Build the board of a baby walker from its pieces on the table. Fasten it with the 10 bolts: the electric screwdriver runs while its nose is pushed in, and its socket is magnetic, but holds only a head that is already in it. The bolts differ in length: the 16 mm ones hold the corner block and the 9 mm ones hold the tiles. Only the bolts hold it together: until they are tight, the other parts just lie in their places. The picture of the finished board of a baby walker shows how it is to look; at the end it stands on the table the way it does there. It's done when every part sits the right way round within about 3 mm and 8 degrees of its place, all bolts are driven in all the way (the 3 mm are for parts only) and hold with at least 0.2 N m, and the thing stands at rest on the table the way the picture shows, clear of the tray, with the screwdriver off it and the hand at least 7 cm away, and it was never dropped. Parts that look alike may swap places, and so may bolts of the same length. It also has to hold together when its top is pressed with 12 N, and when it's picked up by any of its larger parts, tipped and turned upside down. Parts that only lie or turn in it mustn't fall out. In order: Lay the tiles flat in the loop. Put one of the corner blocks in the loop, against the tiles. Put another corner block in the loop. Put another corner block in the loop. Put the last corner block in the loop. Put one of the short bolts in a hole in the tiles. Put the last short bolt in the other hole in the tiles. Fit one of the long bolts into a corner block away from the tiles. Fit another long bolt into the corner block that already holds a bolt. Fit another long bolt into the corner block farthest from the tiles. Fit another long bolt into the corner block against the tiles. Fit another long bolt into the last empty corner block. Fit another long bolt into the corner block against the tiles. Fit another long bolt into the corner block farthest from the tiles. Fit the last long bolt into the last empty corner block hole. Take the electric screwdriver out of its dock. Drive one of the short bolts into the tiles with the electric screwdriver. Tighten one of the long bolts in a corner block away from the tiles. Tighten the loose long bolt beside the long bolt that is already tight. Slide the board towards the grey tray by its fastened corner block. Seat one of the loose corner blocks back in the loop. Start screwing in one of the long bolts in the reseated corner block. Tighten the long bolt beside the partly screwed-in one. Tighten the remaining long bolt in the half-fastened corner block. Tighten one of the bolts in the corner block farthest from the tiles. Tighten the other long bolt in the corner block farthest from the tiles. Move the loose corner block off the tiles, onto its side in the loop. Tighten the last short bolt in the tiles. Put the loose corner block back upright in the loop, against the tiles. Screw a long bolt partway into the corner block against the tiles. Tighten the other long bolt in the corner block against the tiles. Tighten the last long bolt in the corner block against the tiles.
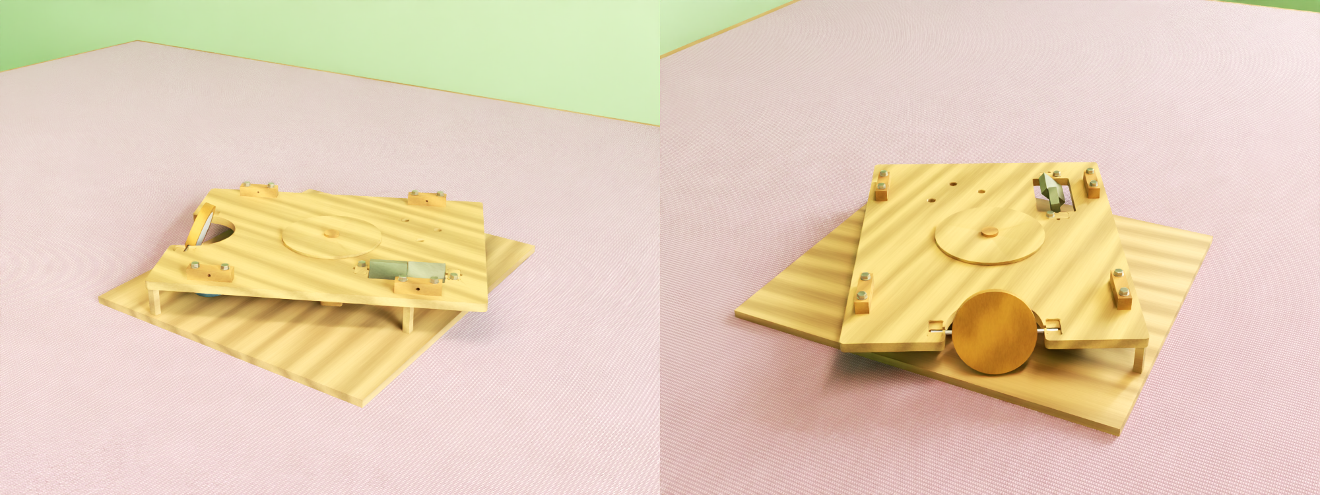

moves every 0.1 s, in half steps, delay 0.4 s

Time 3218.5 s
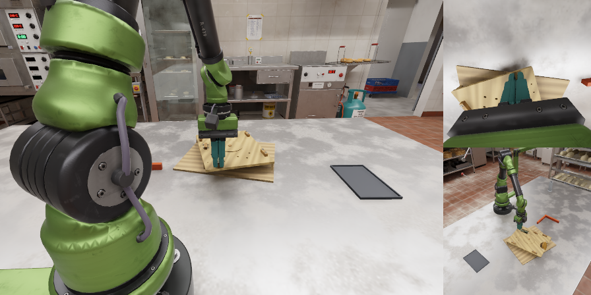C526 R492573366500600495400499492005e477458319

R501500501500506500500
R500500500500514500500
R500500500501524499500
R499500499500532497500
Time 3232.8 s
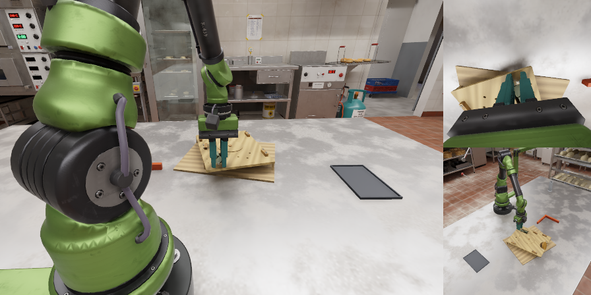C526 R492573366500600495400499492016e478458319

R500498500
hold
R500500500500500500503
hold
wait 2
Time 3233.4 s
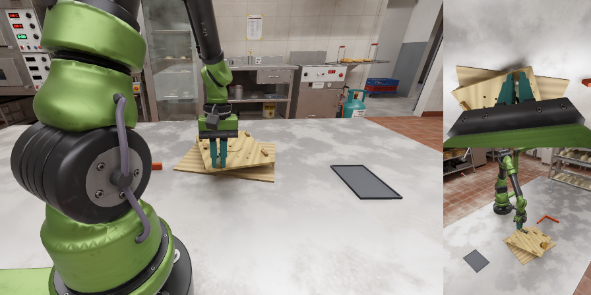C526 R492573366500600495400499492013e478458319

R500500500500500500503
R500500500500500500497
hold
hold
hold
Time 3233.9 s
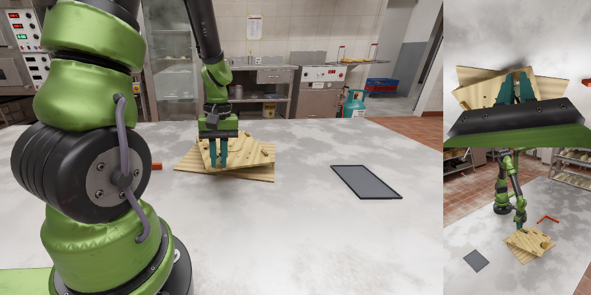C526 R492573366500600495400499492016e478458319

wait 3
R500500500500500500497
hold
R500500500500500500497
hold
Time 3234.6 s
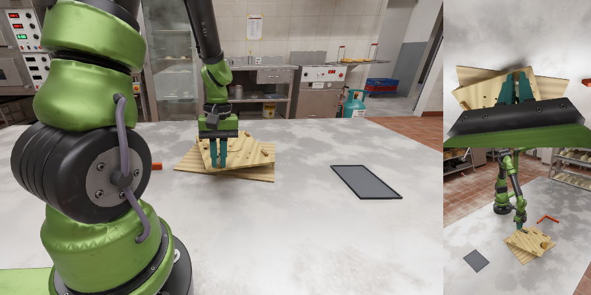C526 R492573366500600495400499492013e478458319

R500500500500500500497
hold
hold
R500500500500500500508
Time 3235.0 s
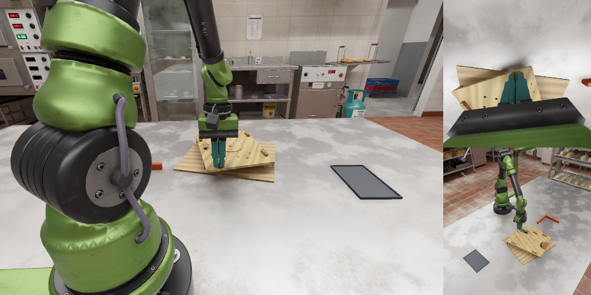C526 R492573366500600495400499492006e478458319

R500498500500504500500
R500498500500512500500
R500498500500520500500
R499500501500530500500
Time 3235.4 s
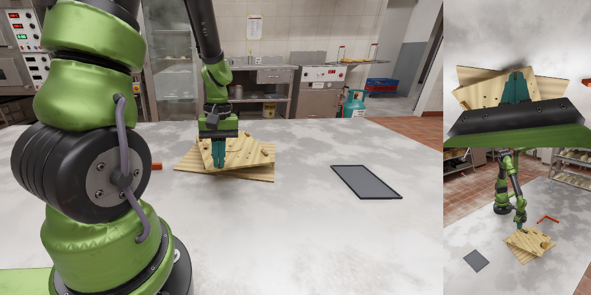C526 R492573366500600495400499492005e478458319

R497500500500536500500
R497500500500538500500
R497500500500538500500
R497498500500538500500
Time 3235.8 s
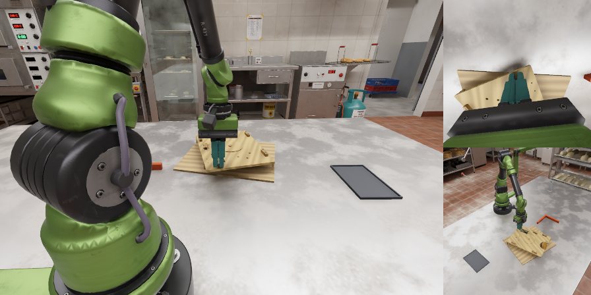C526 R492573366499600495400499503005e478458319

R497498500500536500500
R499498501500536500500
R499498501499538499500
R499498501499538499500
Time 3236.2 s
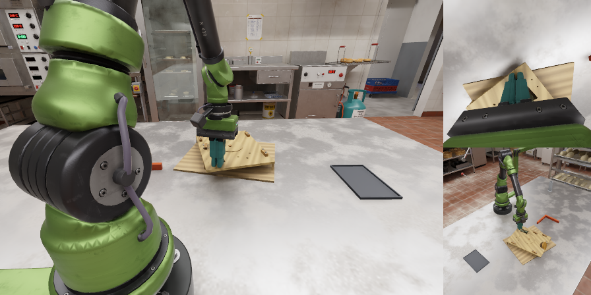C526 R491573366498600495405499530005e477458319

R497498503500538500500
R499498501501538501500
R499498501500536500500
R499500501500536500500
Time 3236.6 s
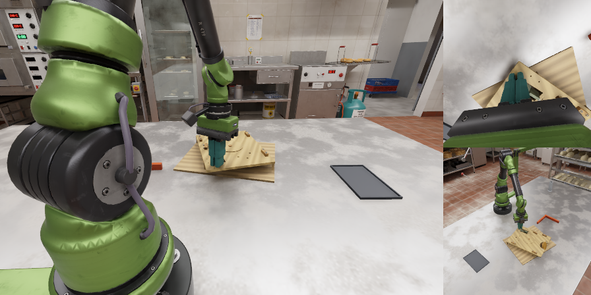C526 R491573366497600495417500555005e476458320

R497500503500538500500
R497500503500538500500
R500500503500536500500
R497500503500536500500
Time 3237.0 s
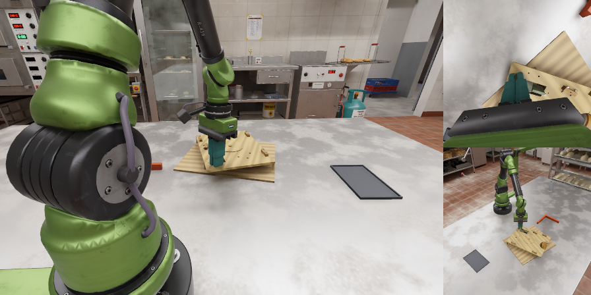C526 R491573367496600496435500576005e475458320

R497500503501534499500
R499500501501526499500
R500500500500518500514
R500500500499508501507
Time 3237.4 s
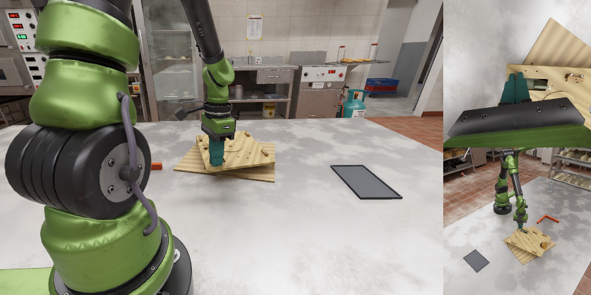C526 R490573367494600498459500591005e474458320

hold
hold
hold
hold
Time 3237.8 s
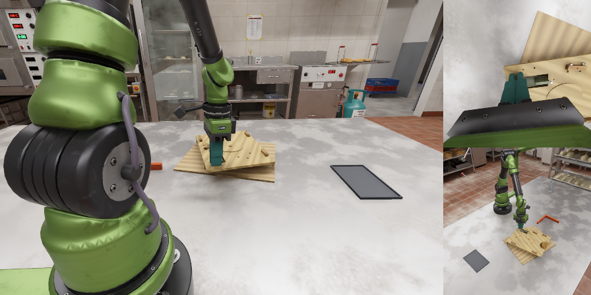C526 R490573368495600499475500597005e472457320

R500500500500496500500
R500500500500490500500
R501500499500480500500
R501498499500470500500
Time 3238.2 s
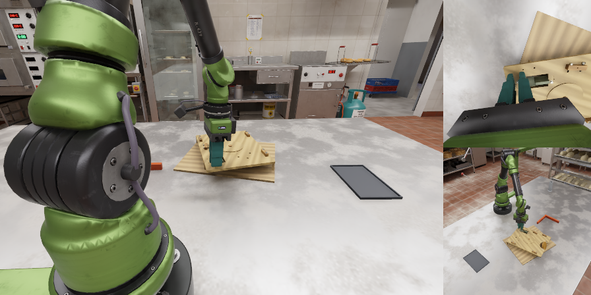C526 R490573368494600499475500597012e473458321

R500498497500464500500
R503500497501462499500
R501502496500462500500
R503502497500462500500
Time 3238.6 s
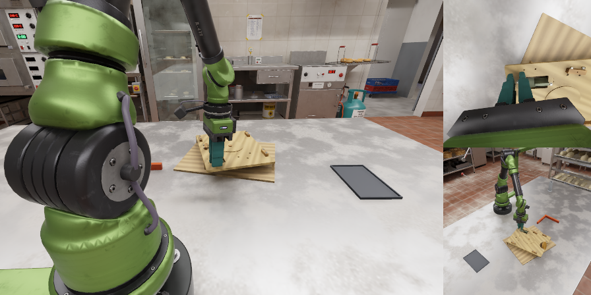C526 R490573367495600498465500594012e473458321

R503500497500464500500
R501500499500464500500
R501500499500462500500
R503500497500462500500
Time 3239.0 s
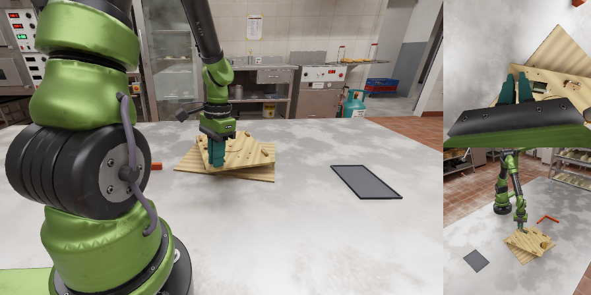C526 R490573367495600497440500580012e474457320

R501500499500462500500
R503500500500464500500
R503500500500464500500
R503500500500462500500
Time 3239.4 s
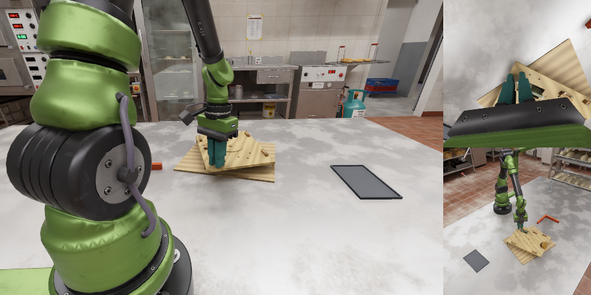C526 R491573366496600496423500564012e475458320

R503500500500462500500
R503500500500464500500
R503500500500464500500
R503500500500462500500
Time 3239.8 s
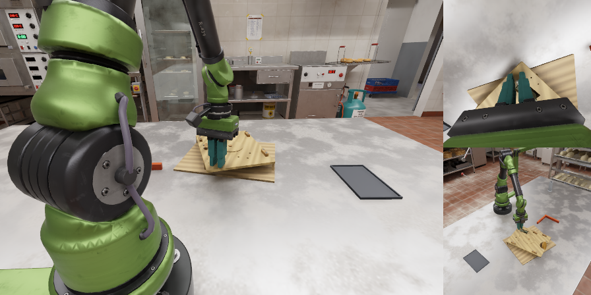C526 R491573366498600495407500537012e476458320

R503500500500466500500
R503500500500474500500
R500500500500482500500
hold
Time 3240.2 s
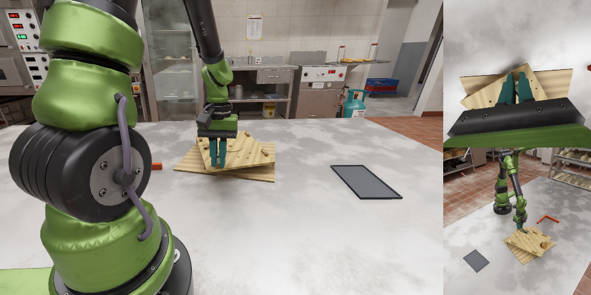C526 R492573366499600495400500510012e477458319

hold
hold
hold
hold
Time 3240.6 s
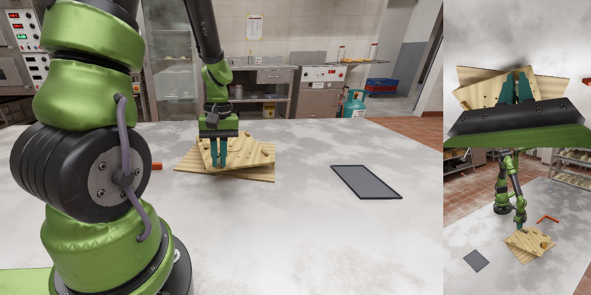C526 R492573366500600495400499492012e477458319

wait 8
R500500500500500500497
hold
hold
R500500500500500500497
hold
hold
hold
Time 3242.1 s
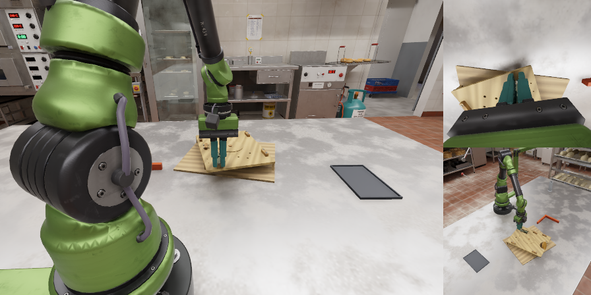C526 R492573366500600495400500492008e477458319

R501500499
R503502497500502500508
R500502497500510500500
R500502497500520500500
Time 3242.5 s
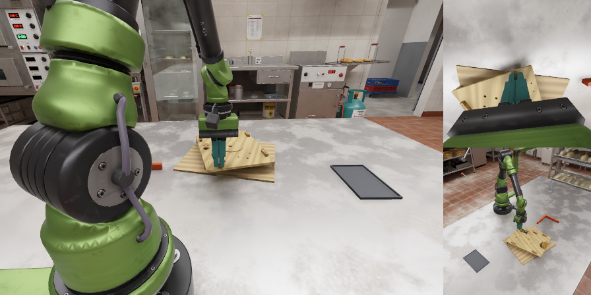C526 R492573366500600495400500492005e477458319

R498502496499530499500
R499500499499534499500
R499500499500538500500
R499500499500538500500
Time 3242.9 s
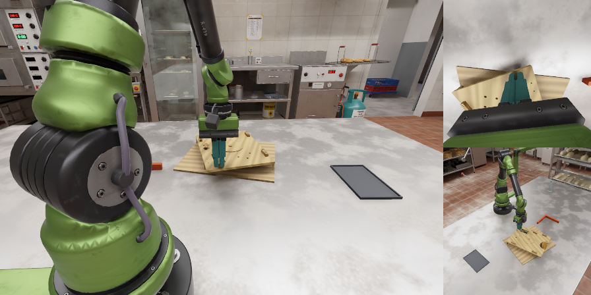C526 R492573366500600495400499495005e477458319

R500500500500538500500
R499500501499538501500
R499500501499538499500
R499500501499538499500
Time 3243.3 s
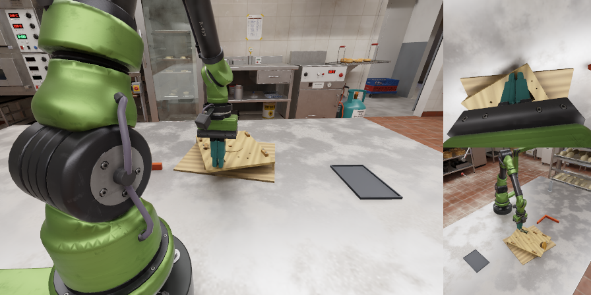C526 R492573366499600495402500519005e476458319

R499500501500538500500
R499500501500538500500
R499500501501538499500
R499502501500538500500
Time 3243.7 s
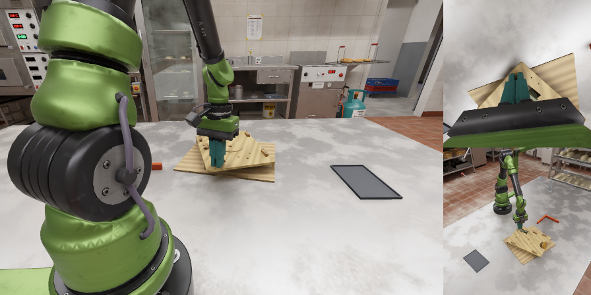C526 R491573366497600495409499542005e475458320

R499500501500538500500
R500500503500538500500
R500500503500538500500
R500500503499536499500
